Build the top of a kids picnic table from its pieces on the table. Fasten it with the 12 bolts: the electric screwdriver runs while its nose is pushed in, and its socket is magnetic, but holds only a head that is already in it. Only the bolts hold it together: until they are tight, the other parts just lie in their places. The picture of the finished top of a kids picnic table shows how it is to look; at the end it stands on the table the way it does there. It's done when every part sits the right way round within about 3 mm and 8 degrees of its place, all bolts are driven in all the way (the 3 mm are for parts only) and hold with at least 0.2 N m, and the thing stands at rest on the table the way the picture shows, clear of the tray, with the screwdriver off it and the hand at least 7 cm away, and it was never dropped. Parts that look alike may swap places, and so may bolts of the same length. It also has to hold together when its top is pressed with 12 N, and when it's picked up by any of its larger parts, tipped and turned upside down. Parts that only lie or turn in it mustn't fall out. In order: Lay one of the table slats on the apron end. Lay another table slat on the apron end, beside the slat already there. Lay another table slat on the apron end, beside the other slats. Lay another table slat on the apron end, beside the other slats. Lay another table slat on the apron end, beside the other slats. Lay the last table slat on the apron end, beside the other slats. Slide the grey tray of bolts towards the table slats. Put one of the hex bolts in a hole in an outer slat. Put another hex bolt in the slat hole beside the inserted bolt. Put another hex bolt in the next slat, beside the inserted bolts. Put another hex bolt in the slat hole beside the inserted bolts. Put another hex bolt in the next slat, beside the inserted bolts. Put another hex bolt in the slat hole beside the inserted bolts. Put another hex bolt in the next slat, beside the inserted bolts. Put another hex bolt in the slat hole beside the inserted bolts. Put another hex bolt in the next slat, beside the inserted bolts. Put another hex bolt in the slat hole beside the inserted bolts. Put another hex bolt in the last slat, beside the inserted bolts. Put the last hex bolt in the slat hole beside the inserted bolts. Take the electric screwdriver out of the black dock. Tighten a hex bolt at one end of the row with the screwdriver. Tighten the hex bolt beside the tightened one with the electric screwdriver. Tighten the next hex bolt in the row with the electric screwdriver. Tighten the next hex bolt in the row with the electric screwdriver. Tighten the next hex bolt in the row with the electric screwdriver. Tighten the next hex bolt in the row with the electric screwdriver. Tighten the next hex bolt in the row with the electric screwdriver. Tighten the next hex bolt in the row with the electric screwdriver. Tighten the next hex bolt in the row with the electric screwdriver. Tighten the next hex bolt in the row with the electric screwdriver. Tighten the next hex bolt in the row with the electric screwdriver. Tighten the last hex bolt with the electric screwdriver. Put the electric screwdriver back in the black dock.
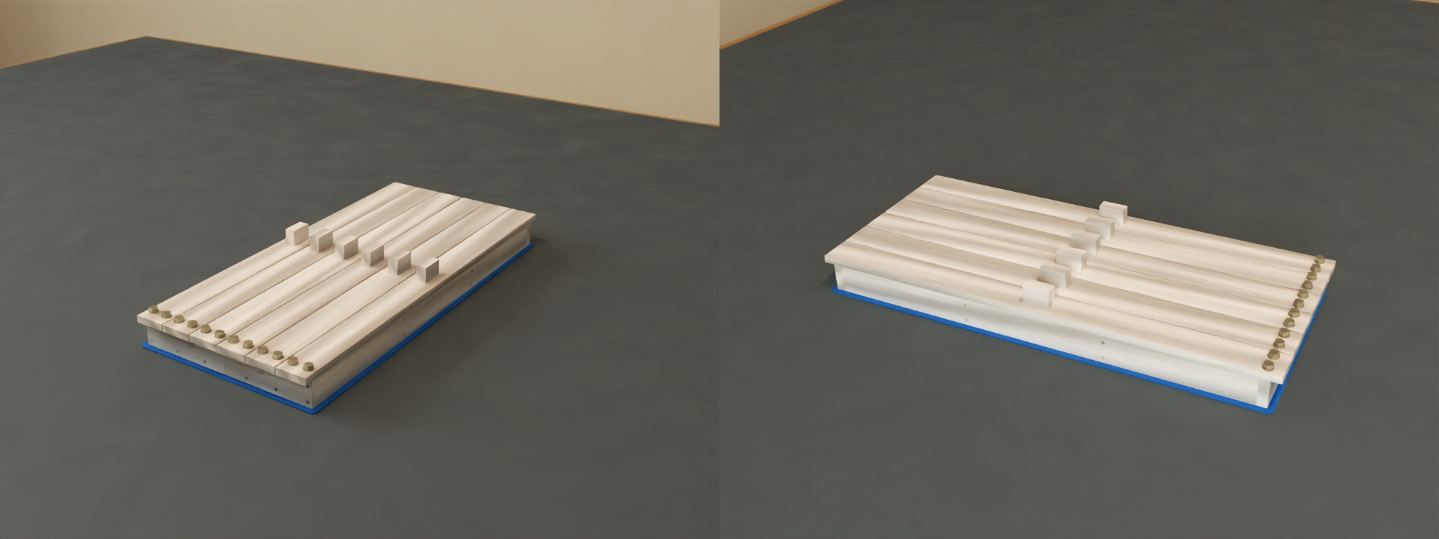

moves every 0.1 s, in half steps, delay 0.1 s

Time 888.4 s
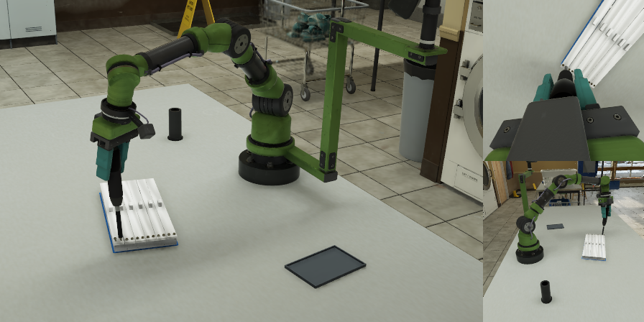C523 R432649573483598509550501586036e492588627

R509502494504500505500
R509502494504500505500
R510500492505500503500
R507502493503500502500
R509502494503500502500
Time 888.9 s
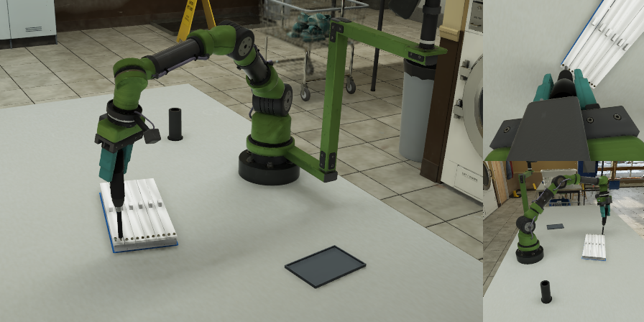C523 R434649571478597513550499586036e495589624

hold
hold
R502504501
R502506501
R502510501
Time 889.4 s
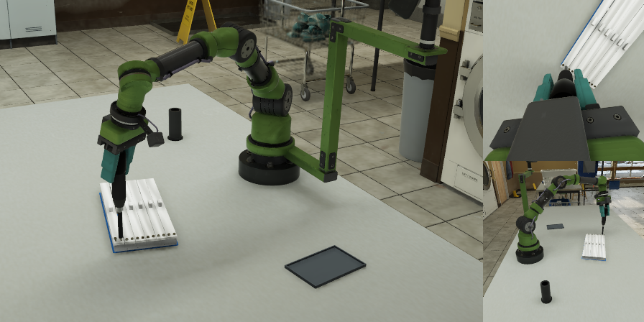C523 R434649570476596515550499586036e496590624

R503512502
hold
R503510499
hold
hold
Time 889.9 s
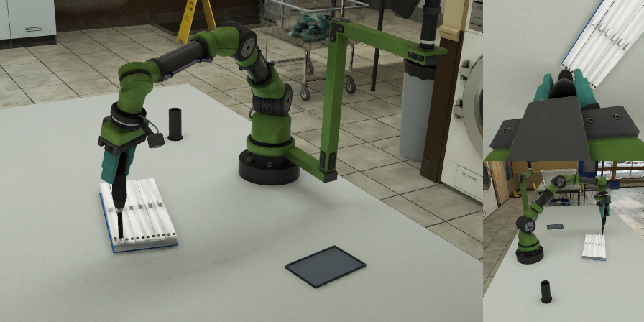C523 R434650571476596514550500586036e496589624

hold
hold
hold
hold
hold
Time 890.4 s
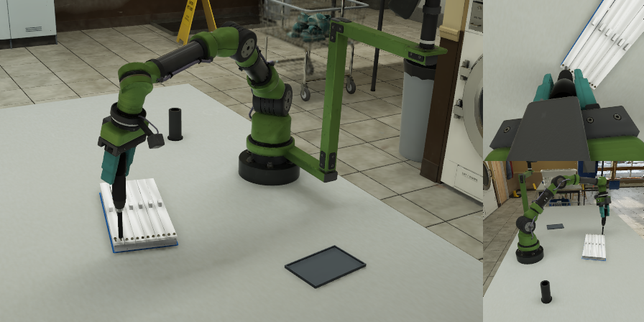C523 R434650571476596514550499587036e496589624

hold
hold
hold
hold
hold
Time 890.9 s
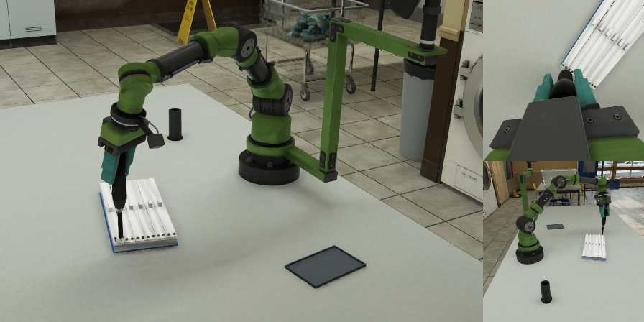C523 R434650571476596514550499587036e496589624

hold
hold
hold
hold
hold
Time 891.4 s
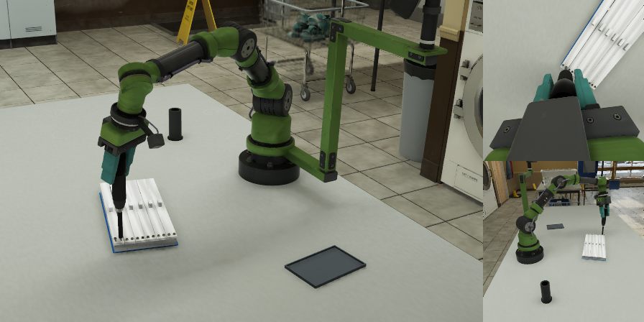C523 R434650571476596514550499587036e496589624

hold
hold
hold
hold
hold
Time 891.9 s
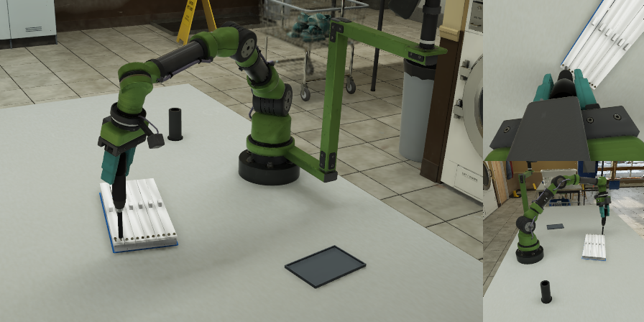C523 R434650571476596514550499587036e496589624

hold
hold
hold
hold
R502508501
